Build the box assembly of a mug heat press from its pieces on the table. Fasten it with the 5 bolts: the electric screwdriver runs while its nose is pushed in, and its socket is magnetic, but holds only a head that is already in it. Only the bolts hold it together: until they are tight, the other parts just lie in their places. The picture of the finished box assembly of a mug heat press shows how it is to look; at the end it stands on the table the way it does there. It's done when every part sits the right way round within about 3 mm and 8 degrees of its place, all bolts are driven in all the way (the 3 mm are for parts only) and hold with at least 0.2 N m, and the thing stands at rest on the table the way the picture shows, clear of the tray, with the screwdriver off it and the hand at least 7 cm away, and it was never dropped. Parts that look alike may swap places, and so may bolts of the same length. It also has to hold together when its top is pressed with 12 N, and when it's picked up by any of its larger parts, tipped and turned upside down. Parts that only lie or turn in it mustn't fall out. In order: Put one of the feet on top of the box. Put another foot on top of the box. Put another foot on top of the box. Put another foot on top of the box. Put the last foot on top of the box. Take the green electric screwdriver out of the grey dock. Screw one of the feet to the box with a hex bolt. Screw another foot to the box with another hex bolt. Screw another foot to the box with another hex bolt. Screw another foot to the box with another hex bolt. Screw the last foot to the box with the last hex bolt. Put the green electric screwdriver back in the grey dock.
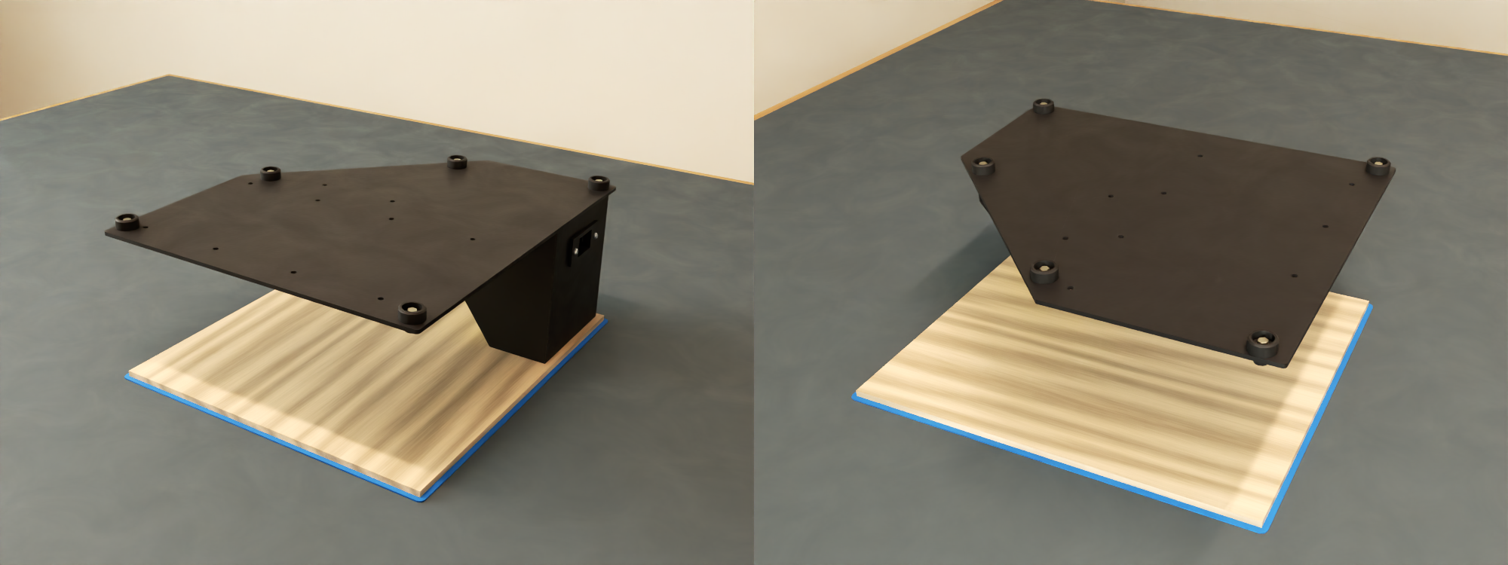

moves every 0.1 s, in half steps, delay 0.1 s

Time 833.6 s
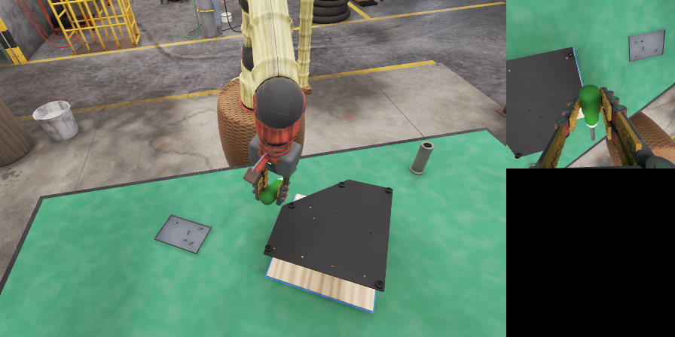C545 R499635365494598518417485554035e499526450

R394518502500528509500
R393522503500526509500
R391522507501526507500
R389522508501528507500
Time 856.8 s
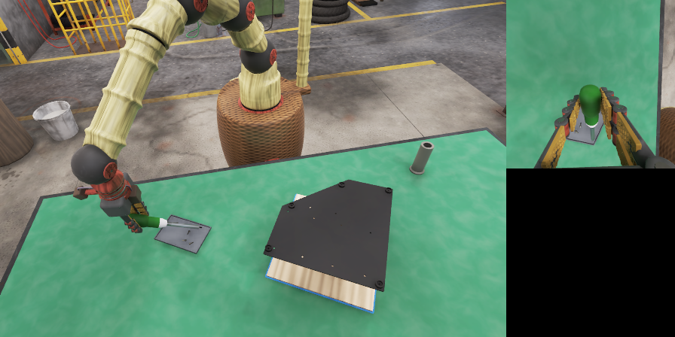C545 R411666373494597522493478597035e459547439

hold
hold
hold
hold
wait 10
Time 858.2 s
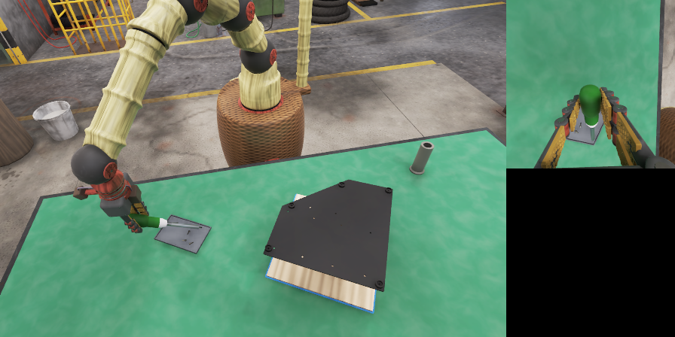C545 R411666373494597522493478597035e459547439

hold
hold
hold
hold
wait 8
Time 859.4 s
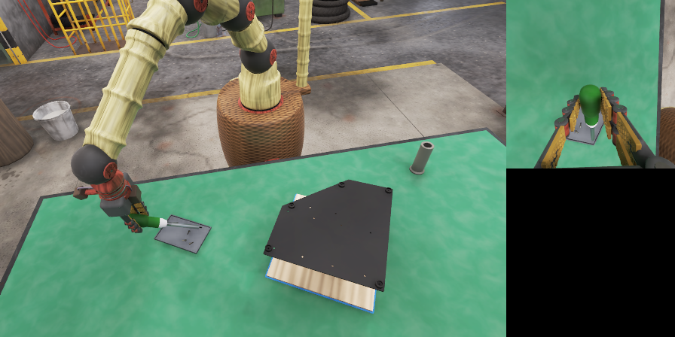C545 R411666373494597522493478597035e459547439

hold
hold
hold
hold
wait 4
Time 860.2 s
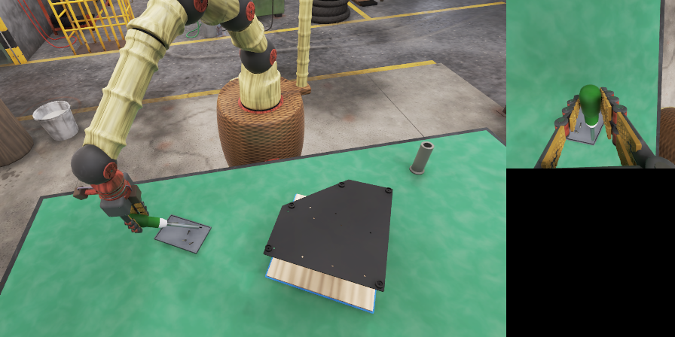C545 R411666373494597522493478597035e459547439

hold
hold
hold
hold
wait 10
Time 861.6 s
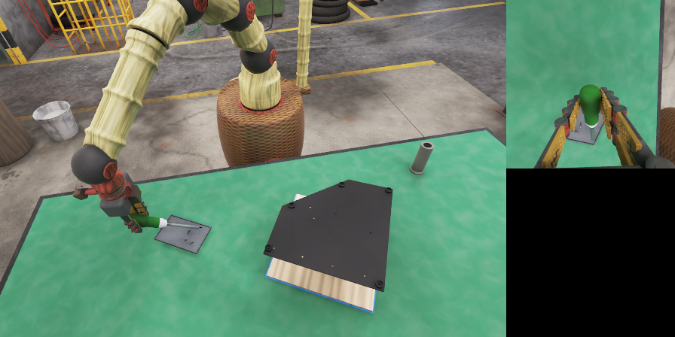C545 R411666373494597522493478597035e459547439

hold
hold
hold
hold
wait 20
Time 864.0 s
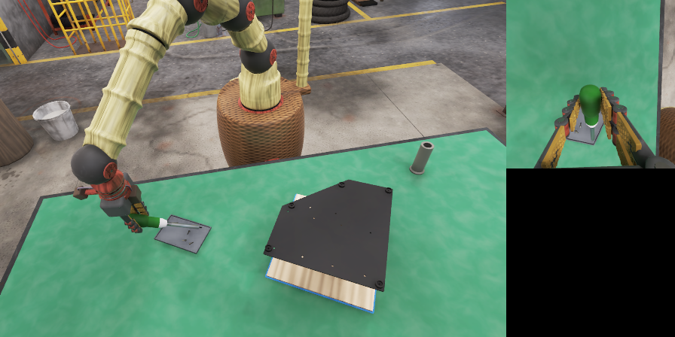C545 R411666373494597522493478597035e459547439

hold
hold
hold
hold
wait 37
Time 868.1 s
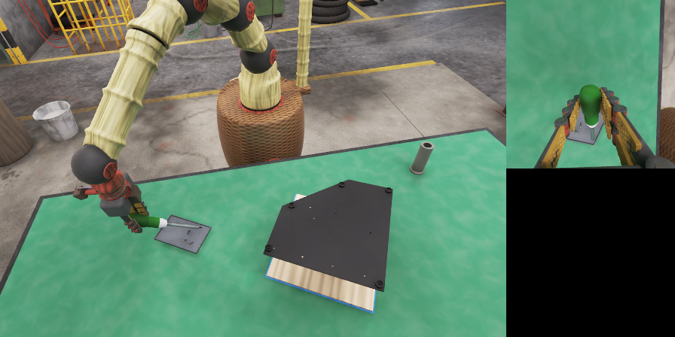C545 R411666373494597522493478597035e459547439

hold
hold
hold
hold
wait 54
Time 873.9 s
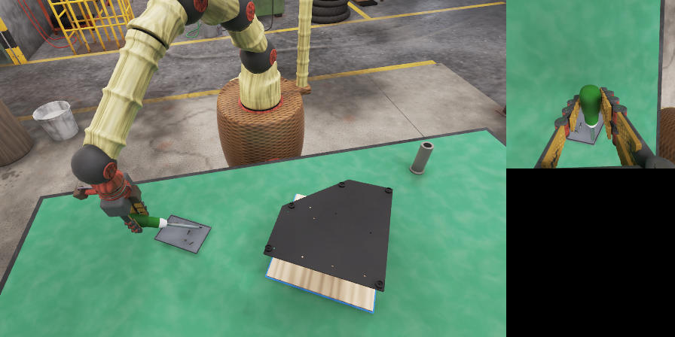C545 R411666373494597522493478597035e459547439

hold
hold
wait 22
R501492503
R503484504
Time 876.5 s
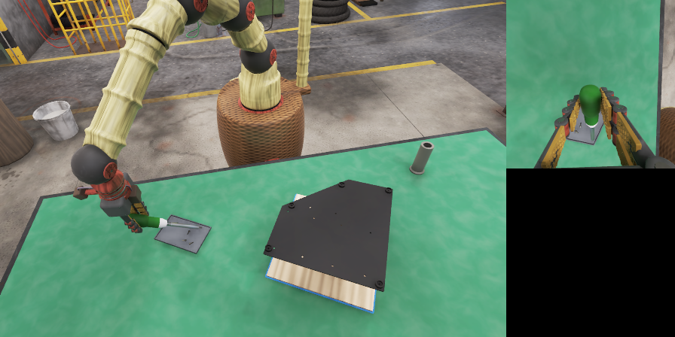C545 R411666373494597522493478597035e459547439

R509472500499498502500
R521456495497498505500
R538442489494498511500
R553430481492496519500
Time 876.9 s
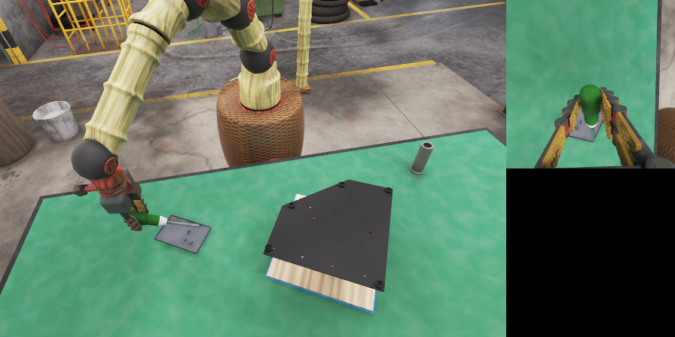C545 R413660372491597521493479597035e464541442

R566424475490494522500
R574422472489494524500
R577424471489494524500
R581426473491494525500
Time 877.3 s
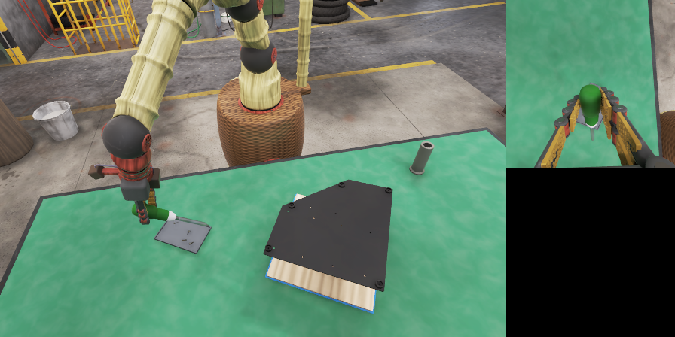C545 R427646367475596513492485599035e478531448

R582428474491494525500
R584430475489494524500
R586434476489494524500
R586436476490492527500
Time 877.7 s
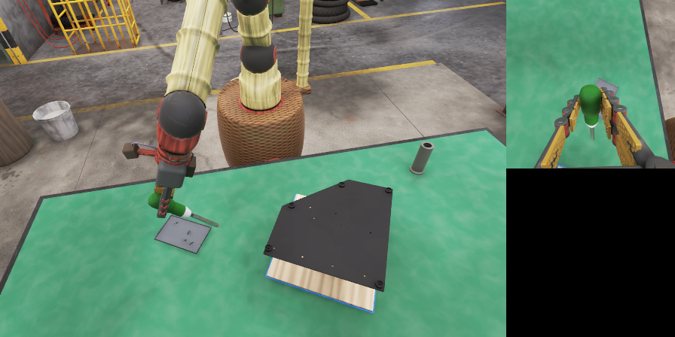C545 R444633361458591504490491599035e491525454

R589438475490492527500
R591444475490492527500
R593446476490492527500
R594452474490490527500
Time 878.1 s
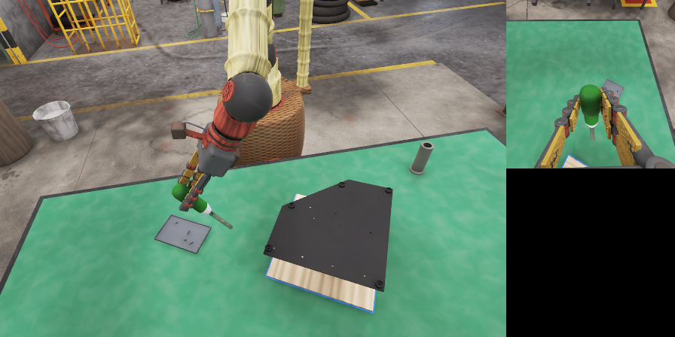C545 R462621356441581495486495599035e502523456

R595452472490490527500
R598454471489490528500
R598456471491490529500
R596460475491492529500
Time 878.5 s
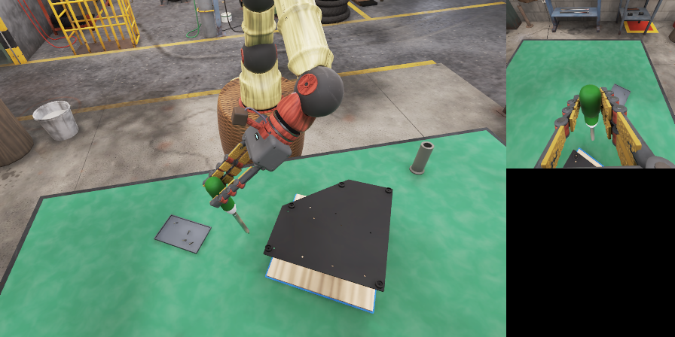C545 R482612350427567485479499598035e513525455

R587468479493492526500
R572480485493492521500
R550496491494494515500
R525508496497496510500
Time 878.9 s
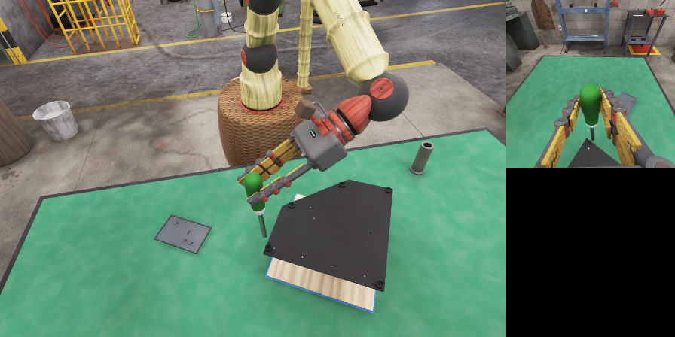C545 R499608346418552478474500597035e523530452

R510514499
R500514500499500502500
R499510502
R499504502
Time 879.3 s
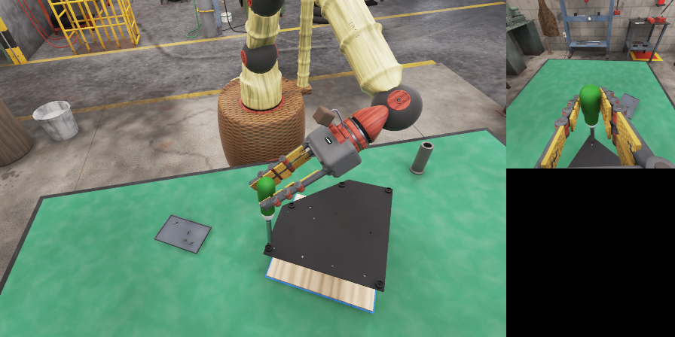C545 R502611345416549477474500596035e524532450

R499500502
hold
hold
hold
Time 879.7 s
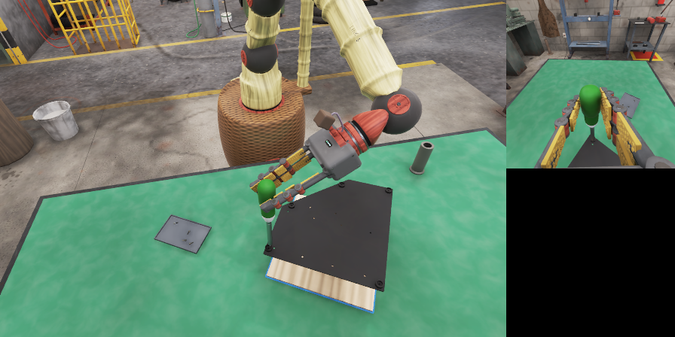C545 R502612345416549477473500596035e525532450

hold
hold
hold
hold
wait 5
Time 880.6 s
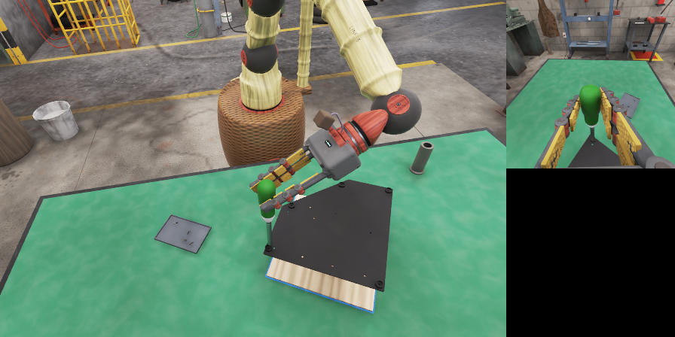C545 R502612345416549477473500596035e525532450

hold
hold
hold
hold
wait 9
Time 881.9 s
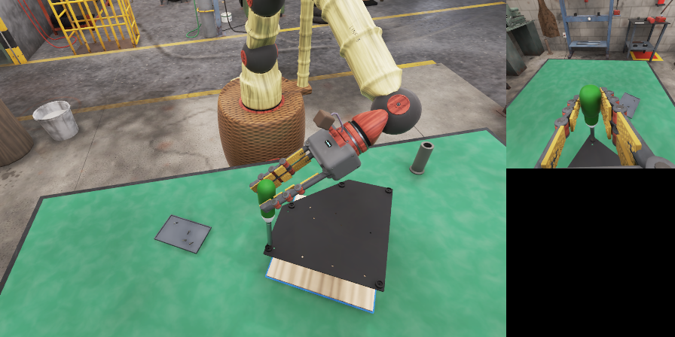C545 R502612345416549477473500596035e525532450

hold
hold
hold
hold
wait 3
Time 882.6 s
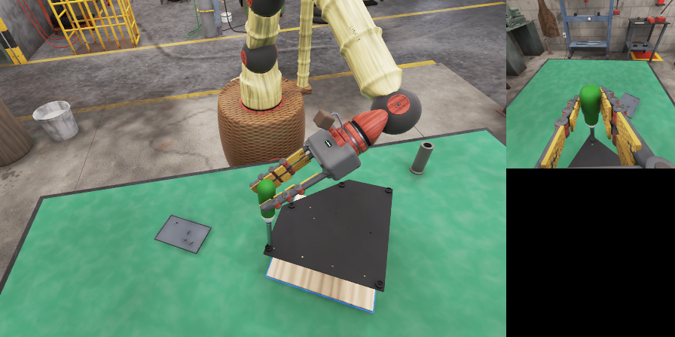C545 R502612345416549477473500596035e525532450

hold
hold
hold
hold
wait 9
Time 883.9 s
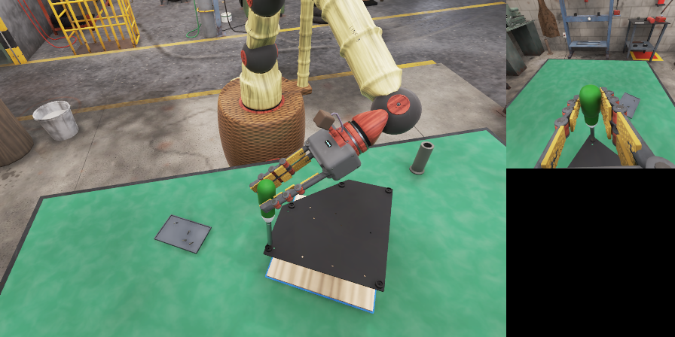C545 R502612345416549477473500596035e525532450

hold
hold
hold
hold
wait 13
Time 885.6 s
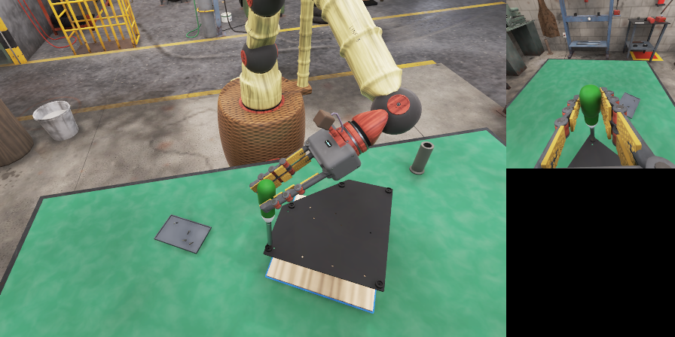C545 R502612345416549477473500596035e525532450

hold
hold
hold
hold
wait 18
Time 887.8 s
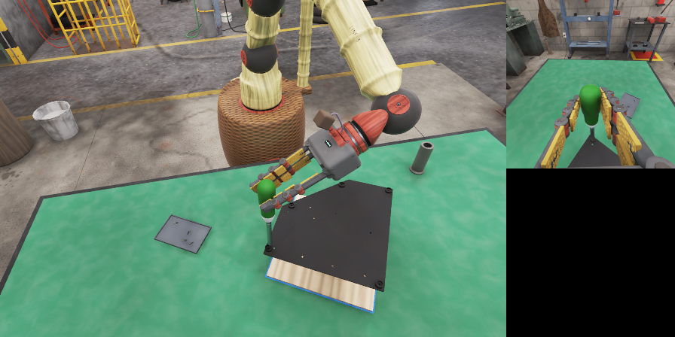C545 R502612345416549477473500596035e525532450

hold
hold
hold
hold
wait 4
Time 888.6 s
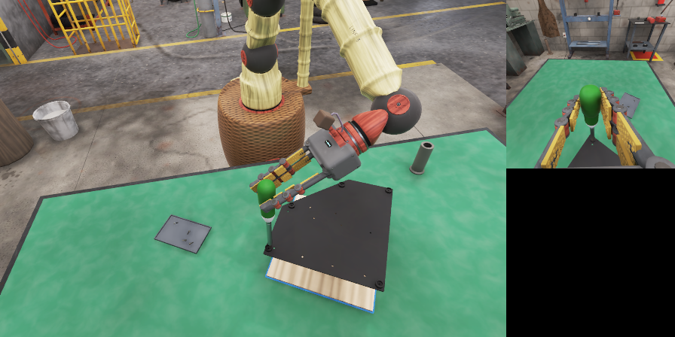C545 R502612345416549477473500596035e525532450

hold
hold
hold
hold
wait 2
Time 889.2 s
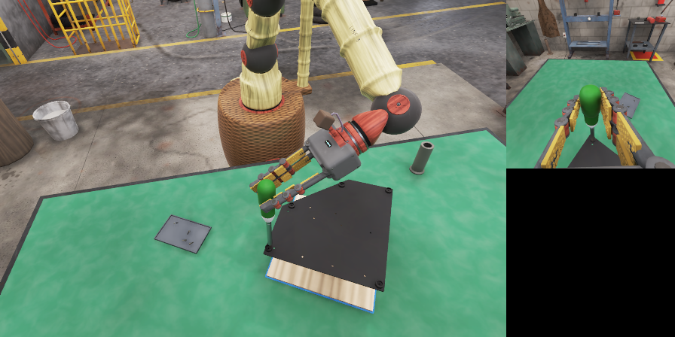C545 R502612345416549477473500596035e525532450

hold
R496496500
R494498499
R491502500
R493502501
R495502502
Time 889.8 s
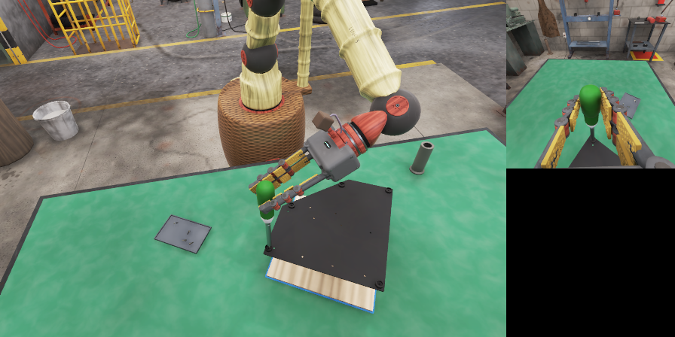C545 R501613345416549477473500596035e524532449

hold
R498500504
hold
R499500502
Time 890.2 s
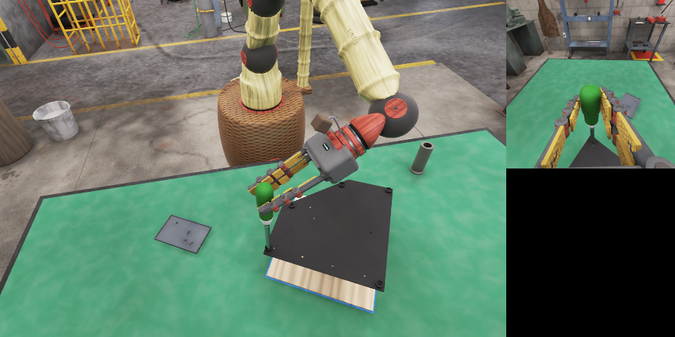C545 R501613345416549477473500596035e524533449

R499500502
R498500504
R498498504
hold
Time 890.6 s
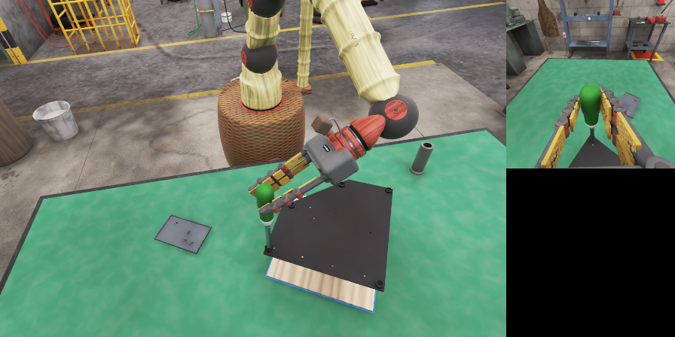C545 R501614345416549477473500596035e524533449

hold
hold
R496498503
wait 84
R497494501
R496494503
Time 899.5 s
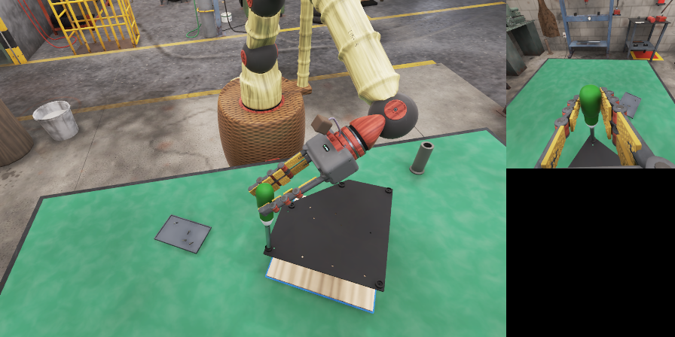C545 R501614345416549477473500596035e524533449

R495492504
hold
R497494505
R498498504
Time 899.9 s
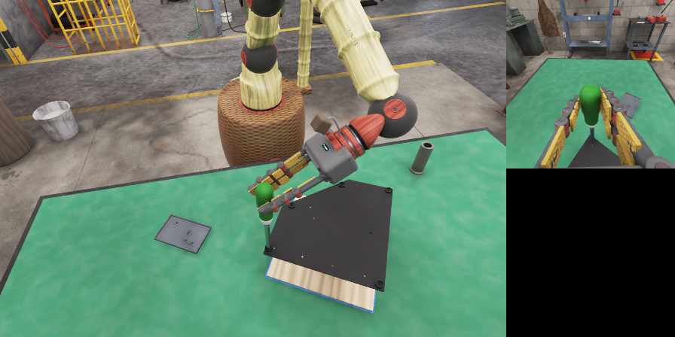C545 R501614345416549477473500596035e524532449

R499500502
R497500501
R497500501
hold
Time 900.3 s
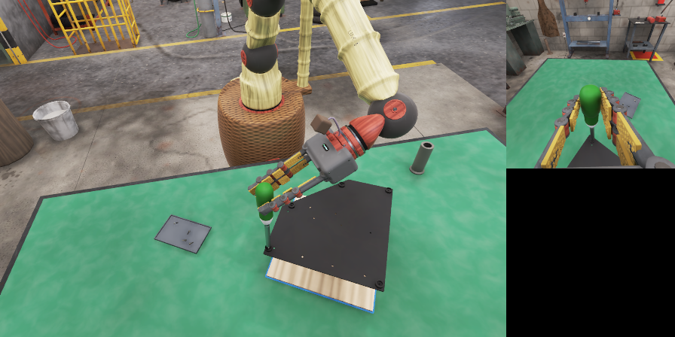C545 R501614345416549477474500596035e524533449

hold
hold
R499500502
hold
hold
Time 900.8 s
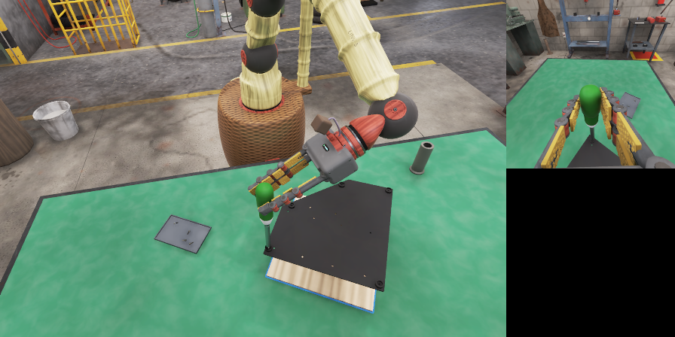C545 R501614345416549477474499596035e525533449

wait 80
R497498501
R496494503
R495494502
R496492500
R497494501
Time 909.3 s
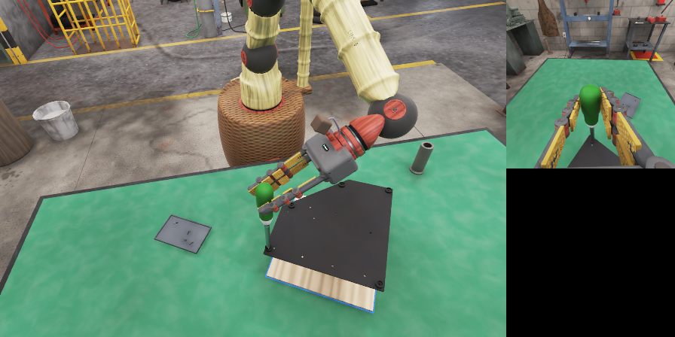C545 R501614345416549477473500596035e524533449

hold
R498498504
R498498504
hold
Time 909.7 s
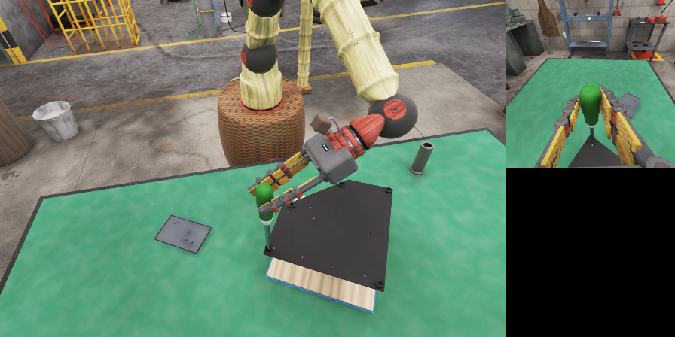C545 R501614345416549477473500596035e524533449

hold
hold
hold
hold
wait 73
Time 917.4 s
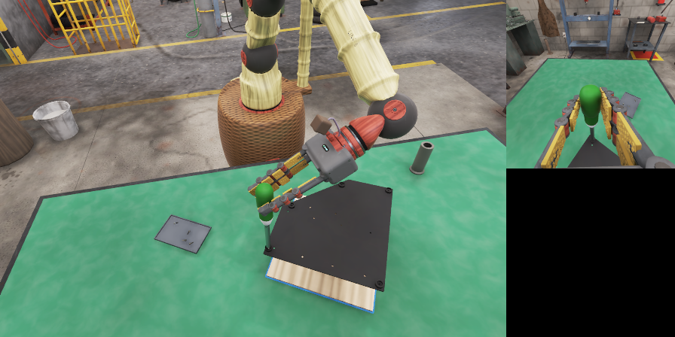C545 R501614345416549477473500596035e524533449

hold
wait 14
R497498501
hold
hold
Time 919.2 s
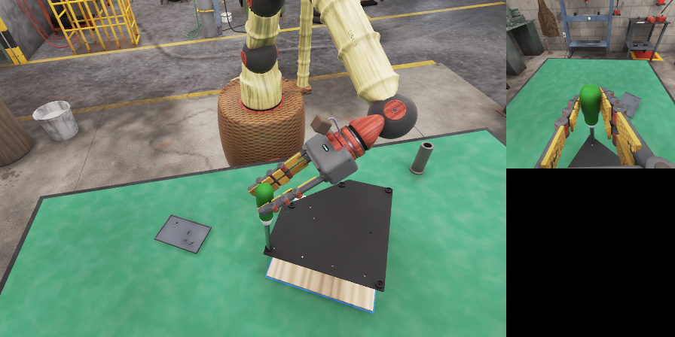C545 R501614345416549477473500596035e524533449

hold
hold
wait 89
R496498503
R496500503
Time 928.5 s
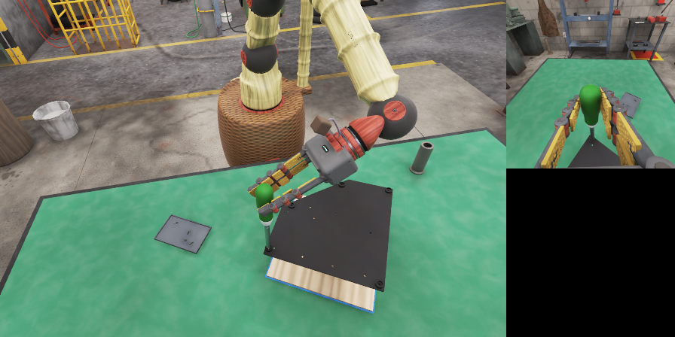C545 R501614345416549477473500596035e524533449

R496500503
R497500501
R499500502
hold
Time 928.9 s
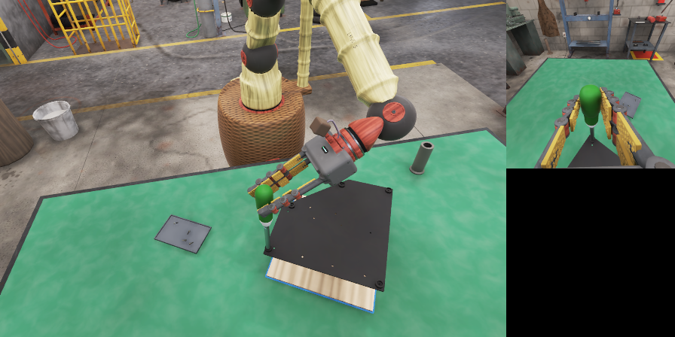C545 R501615345416549477473500596035e524533448

R496500503
hold
hold
hold
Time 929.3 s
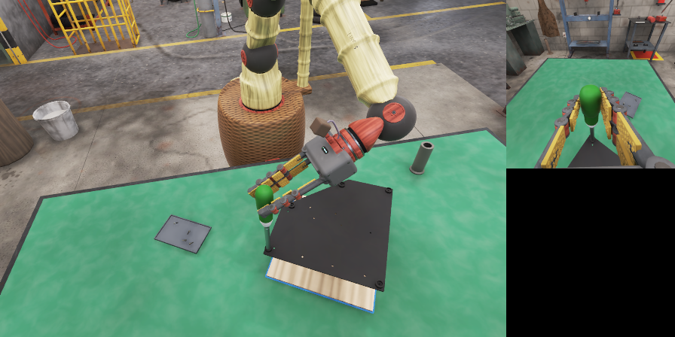C545 R501615345416549477473500596035e524533448

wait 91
R498498504
hold
R497498505
R497498505500500500500
R499498506
hold
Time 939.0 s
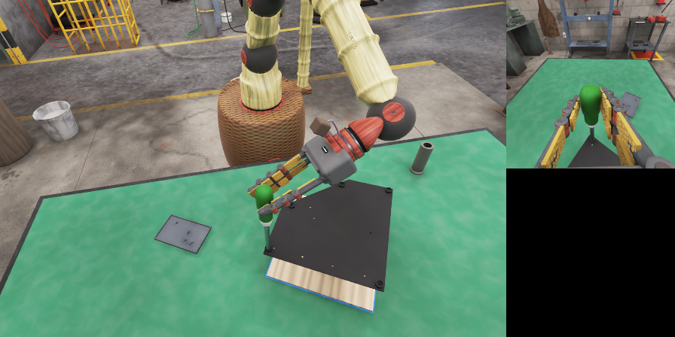C545 R501616345416549477473500596035e524533449

hold
R497498501
hold
R496496500
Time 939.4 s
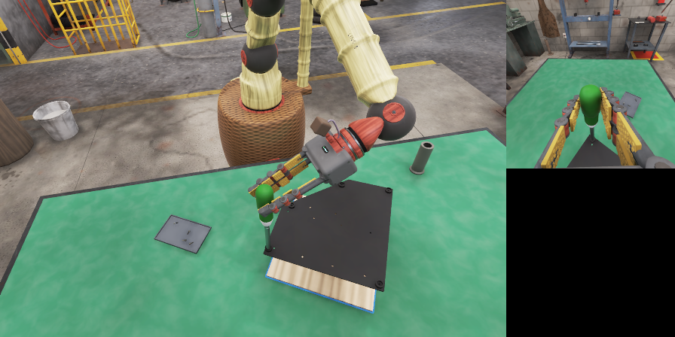C545 R501616345416549477473500596035e525533449

hold
R497496501
hold
hold
hold
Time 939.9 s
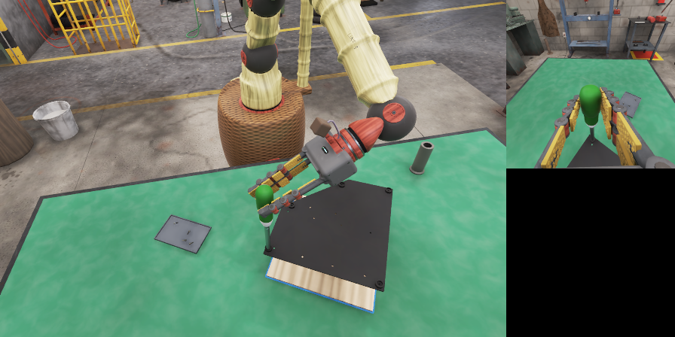C545 R501616345416549477473500596035e525533449

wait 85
R496498503
R496500503
R496504503
R499506502
R499508502
R497508501
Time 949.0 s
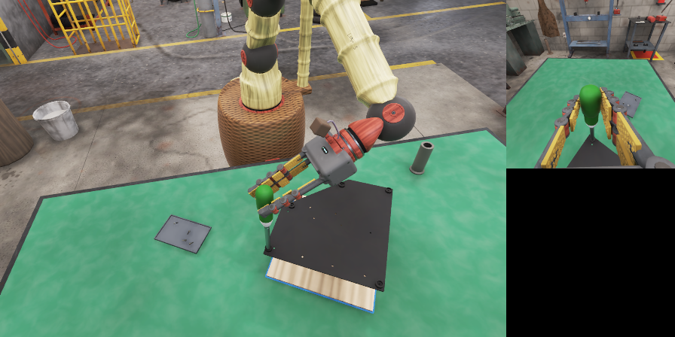C545 R501616345416549477473500596035e525534448

R496508503
R496508503
hold
hold
